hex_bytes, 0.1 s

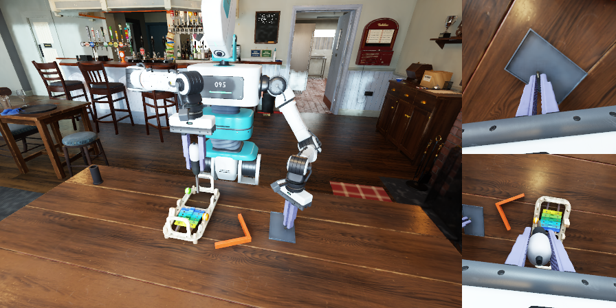R -112 354 626, 0 100 1, -98 0 21, 34. L 227 619 642, 0 100 0, -54 0 84, 8. Base. Camera 644, 0 45 89, 100 -1 0

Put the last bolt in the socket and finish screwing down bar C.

800800800800800800CF37FB800823800800815EDA800800800
